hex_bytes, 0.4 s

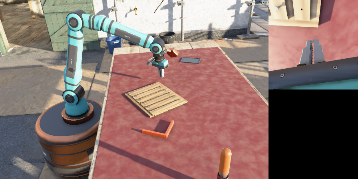R 127 770 1531, 11 99 11, -72 1 69, 6. Base. Camera 832, -4 49 87, 100 8 0

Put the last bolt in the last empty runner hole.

98B7B286F8138AC818FFF800800800
